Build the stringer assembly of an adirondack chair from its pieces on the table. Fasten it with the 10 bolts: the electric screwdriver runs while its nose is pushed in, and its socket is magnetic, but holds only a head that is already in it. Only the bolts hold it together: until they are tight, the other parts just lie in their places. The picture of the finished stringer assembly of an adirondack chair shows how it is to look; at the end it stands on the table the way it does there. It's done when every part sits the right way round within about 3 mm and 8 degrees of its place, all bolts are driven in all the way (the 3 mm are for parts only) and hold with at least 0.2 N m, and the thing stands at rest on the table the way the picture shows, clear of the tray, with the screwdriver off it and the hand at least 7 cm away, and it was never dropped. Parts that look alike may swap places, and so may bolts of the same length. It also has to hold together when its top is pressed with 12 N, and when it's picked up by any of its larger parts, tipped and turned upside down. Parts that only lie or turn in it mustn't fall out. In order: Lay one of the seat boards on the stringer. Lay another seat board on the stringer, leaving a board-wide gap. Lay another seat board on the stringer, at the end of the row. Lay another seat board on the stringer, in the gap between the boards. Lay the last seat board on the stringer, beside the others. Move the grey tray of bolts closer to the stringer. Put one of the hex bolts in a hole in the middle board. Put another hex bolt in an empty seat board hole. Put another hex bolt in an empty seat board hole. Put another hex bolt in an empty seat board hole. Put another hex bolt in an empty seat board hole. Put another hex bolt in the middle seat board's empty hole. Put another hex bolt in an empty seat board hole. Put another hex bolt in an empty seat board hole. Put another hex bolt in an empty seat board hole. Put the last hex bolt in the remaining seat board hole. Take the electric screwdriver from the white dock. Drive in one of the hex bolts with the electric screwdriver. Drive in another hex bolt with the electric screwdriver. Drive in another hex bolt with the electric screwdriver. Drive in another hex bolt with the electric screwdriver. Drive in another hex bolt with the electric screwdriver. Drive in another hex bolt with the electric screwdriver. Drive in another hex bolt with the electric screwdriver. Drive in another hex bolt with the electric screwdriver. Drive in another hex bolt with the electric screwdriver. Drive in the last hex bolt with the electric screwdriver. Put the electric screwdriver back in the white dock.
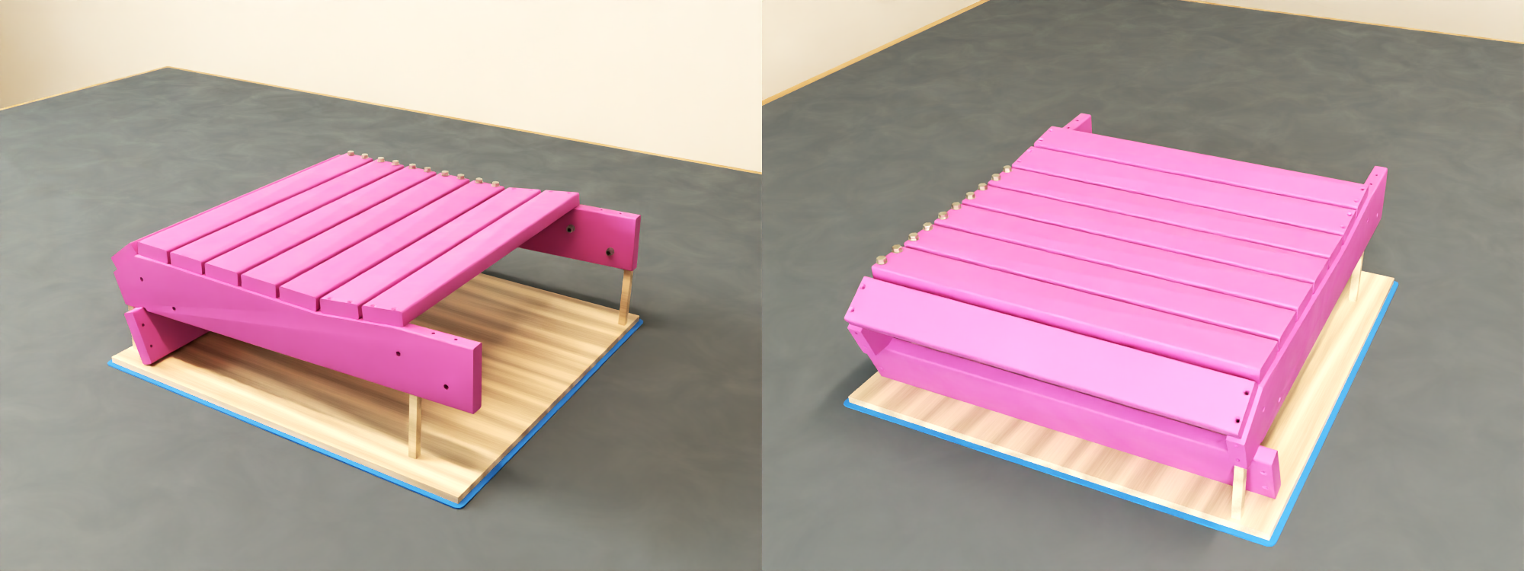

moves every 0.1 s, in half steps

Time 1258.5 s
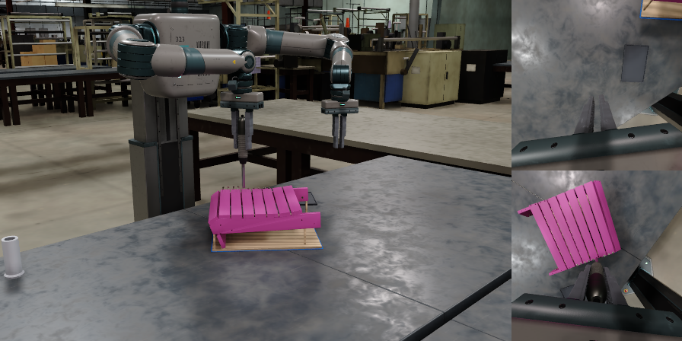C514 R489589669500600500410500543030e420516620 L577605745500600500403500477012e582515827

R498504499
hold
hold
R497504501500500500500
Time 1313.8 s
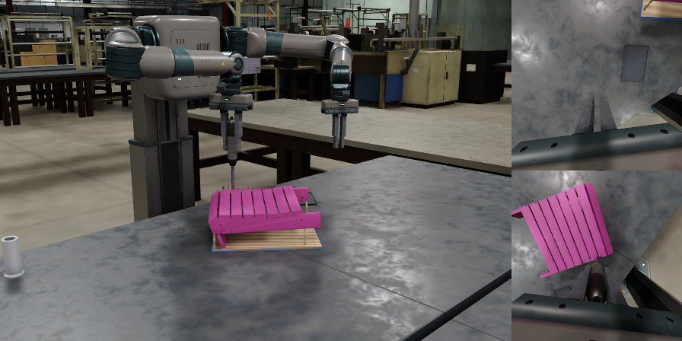C514 R481590668500600500409500542030e413517618 L577605745500600500403500477012e582516828

hold
hold
R498506499
R498502499
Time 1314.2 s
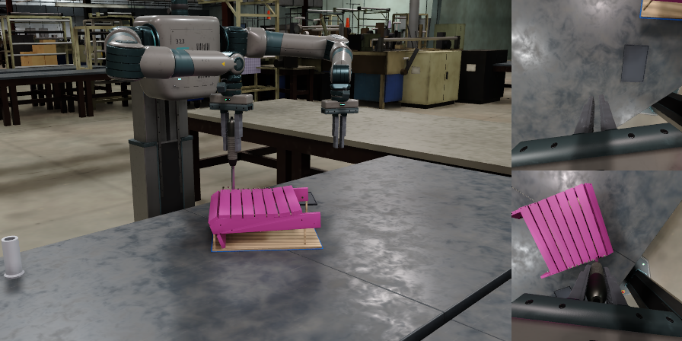C514 R481590668500600500410500543030e413517618 L577605745500600500403500477012e582516828

R498496499
R498494499
hold
hold
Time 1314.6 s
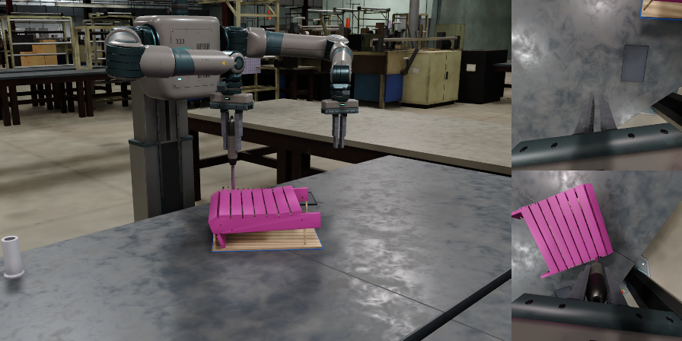C514 R481589668500600500410500543030e413517618 L577605745500600500403500477012e582516828

hold
hold
hold
hold
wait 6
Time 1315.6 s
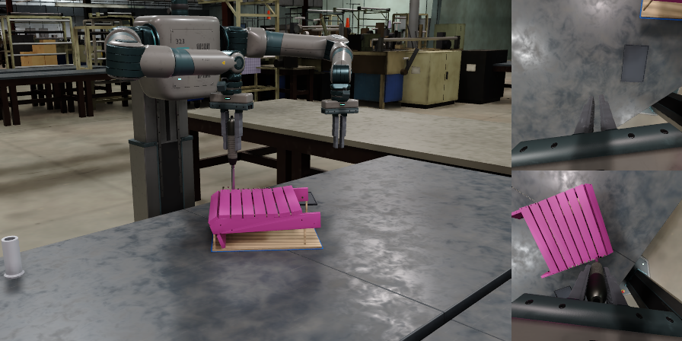C514 R481589668500600500410500543030e413517618 L577605745500600500403500477012e582516828

hold
hold
hold
hold
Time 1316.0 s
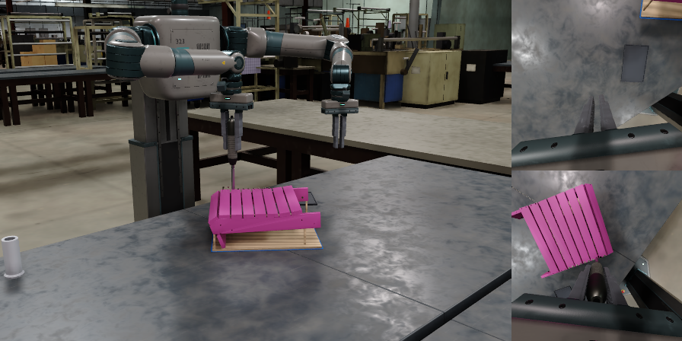C514 R481589668500600500410500543030e413517618 L577605745500600500403500477012e582516828

hold
hold
hold
hold
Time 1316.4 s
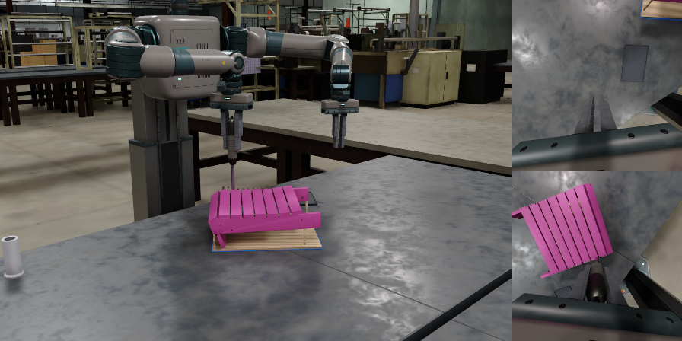C514 R481589668500600500410500543030e413517618 L577605745500600500403500477012e582516828

hold
hold
hold
hold
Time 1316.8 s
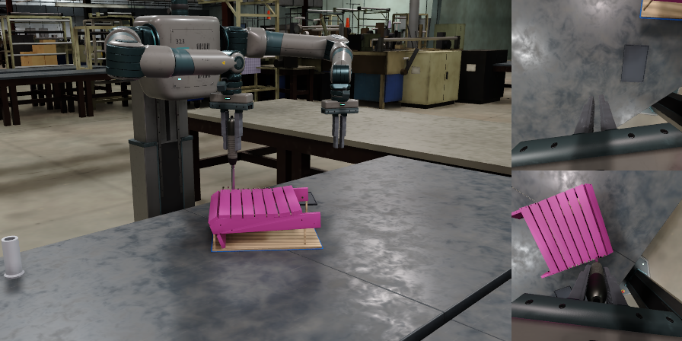C514 R481589668500600500410500543030e413517618 L577605745500600500403500477012e582516828

hold
hold
hold
hold
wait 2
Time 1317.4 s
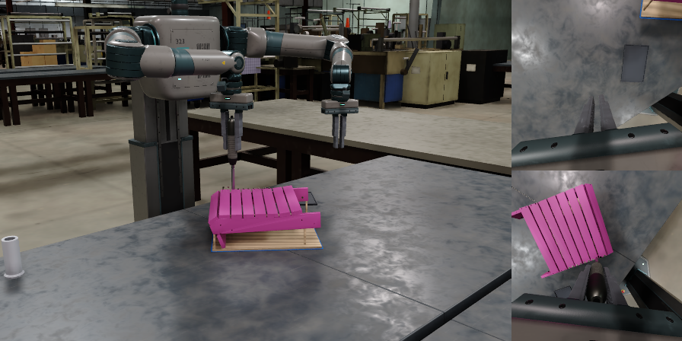C514 R481589668500600500410500543030e413517618 L577605745500600500403500477012e582516828

hold
hold
hold
hold
hold
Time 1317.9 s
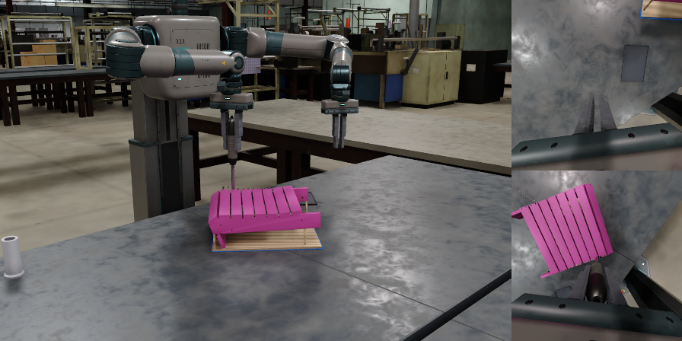C514 R481589668500600500410500543030e413517618 L577605745500600500403500477012e582516828

hold
hold
hold
hold
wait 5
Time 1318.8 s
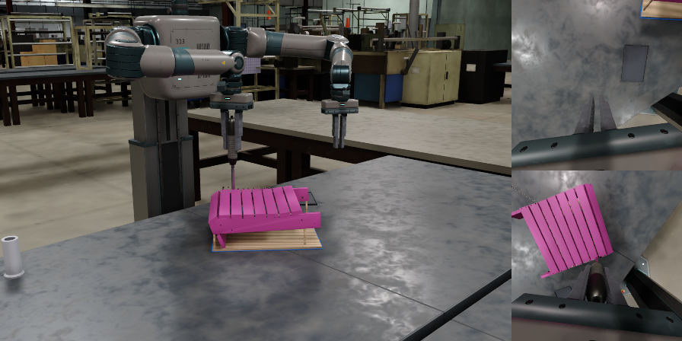C514 R481589668500600500410500543030e413517618 L577605745500600500403500477012e582516828

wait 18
R497498501
R496490498
R496482498
R496474500
R493470501
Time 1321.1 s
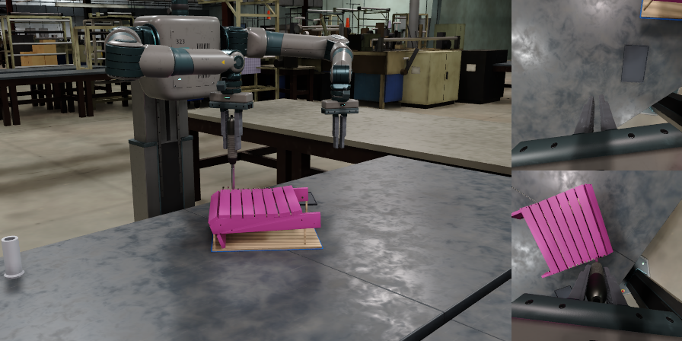C514 R481588668500600500410500543030e413516618 L577605745500600500403500477012e582516828

R483476503
R475486501
R473494500
R477500497
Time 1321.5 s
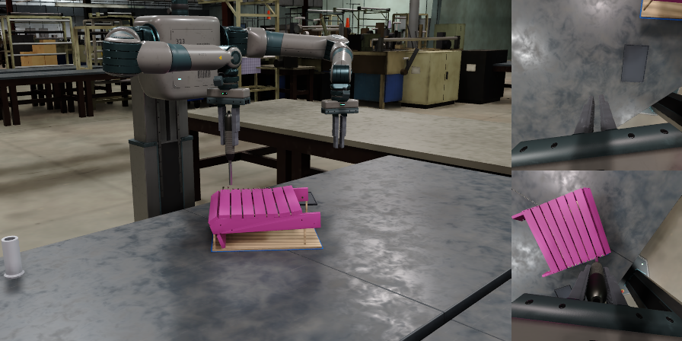C514 R479585668500600500410500543030e411514617 L577605745500600500403500477012e582516828

R485504499
R491506500
R495508502
R497508501
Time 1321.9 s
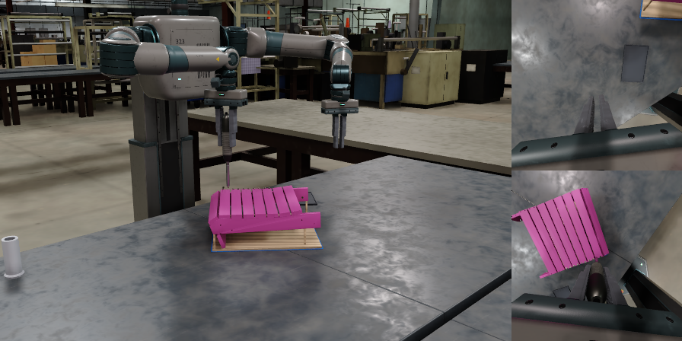C514 R477587668500600500410500543030e409515617 L577605745500600500403500477012e582516828

hold
hold
hold
hold
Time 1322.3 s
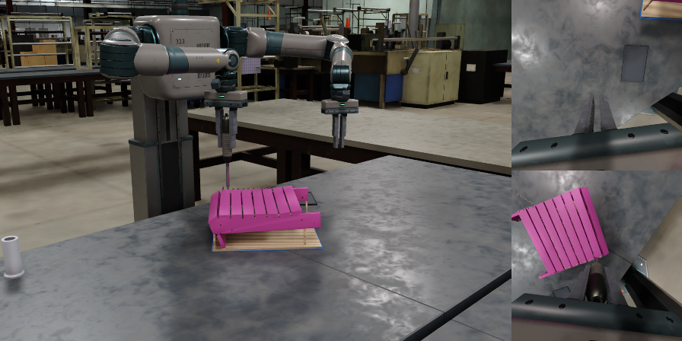C514 R477587668500600500410500543030e409516617 L577605745500600500403500477012e582516828

hold
hold
hold
hold
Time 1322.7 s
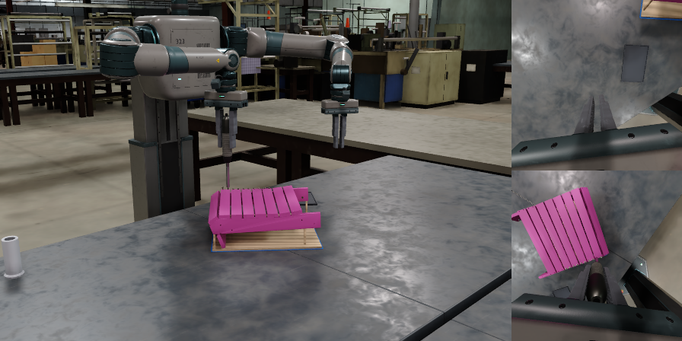C514 R477587668500600500410500543030e409516617 L577605745500600500403500477012e582516828

hold
hold
hold
hold
